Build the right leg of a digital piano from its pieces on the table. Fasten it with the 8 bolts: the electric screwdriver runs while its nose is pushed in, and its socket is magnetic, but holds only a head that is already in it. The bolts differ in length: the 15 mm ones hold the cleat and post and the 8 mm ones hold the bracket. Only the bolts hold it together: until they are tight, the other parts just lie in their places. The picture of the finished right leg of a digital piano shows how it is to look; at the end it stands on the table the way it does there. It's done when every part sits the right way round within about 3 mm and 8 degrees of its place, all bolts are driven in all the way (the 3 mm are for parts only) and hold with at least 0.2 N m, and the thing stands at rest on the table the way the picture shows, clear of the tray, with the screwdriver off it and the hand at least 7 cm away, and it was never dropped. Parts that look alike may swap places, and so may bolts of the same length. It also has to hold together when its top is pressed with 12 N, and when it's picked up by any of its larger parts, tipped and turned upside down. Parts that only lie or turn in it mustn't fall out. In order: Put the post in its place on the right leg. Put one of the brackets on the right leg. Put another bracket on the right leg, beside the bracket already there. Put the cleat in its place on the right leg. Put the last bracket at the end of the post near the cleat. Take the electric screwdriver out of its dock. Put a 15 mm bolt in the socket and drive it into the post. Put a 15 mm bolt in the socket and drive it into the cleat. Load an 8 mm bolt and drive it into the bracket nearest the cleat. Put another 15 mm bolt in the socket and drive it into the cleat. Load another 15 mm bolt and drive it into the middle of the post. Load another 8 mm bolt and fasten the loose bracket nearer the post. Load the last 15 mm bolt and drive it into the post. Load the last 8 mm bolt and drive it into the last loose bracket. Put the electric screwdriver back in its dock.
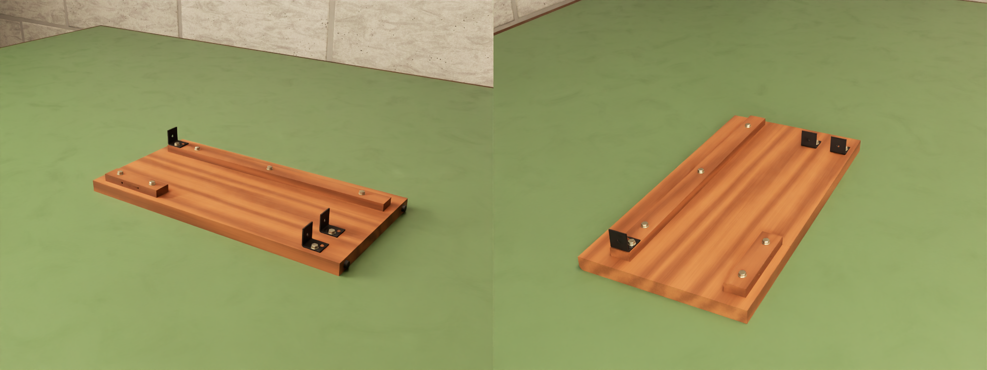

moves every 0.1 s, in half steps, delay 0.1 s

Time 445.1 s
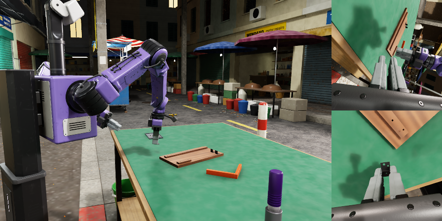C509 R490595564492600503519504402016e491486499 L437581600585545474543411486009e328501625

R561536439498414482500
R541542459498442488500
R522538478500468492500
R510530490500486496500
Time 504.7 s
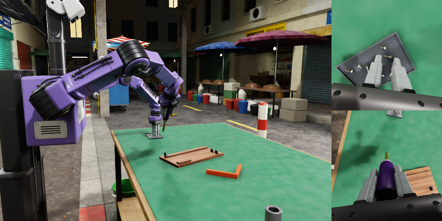C509 R502556562488577563583473549032e475492454 L484610669501600499461500408022e441509614

L500516500
L500514500
L500512500500500500492
hold
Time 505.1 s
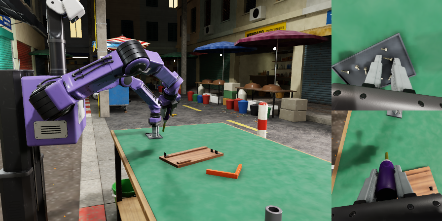C509 R502556562488577563583473549032e475492454 L484612669501600500465500407022e441511614

hold
hold
L498502500500500500496
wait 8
L496500496
L494498494
L492498490
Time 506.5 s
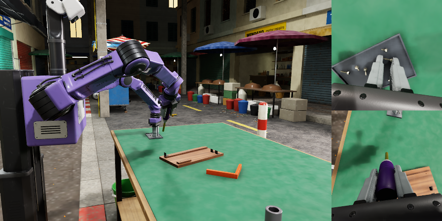C509 R502556562488577563583473549032e475492454 L484612669501600500465500406017e441511614

L492498488
L492498486
L490498486
L490500486
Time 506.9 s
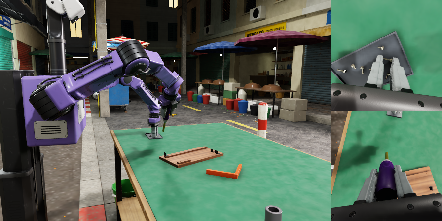C509 R502556562488577563583473549032e475492454 L483612668501600500465500406017e441509613

L492500488
L494500490
hold
hold
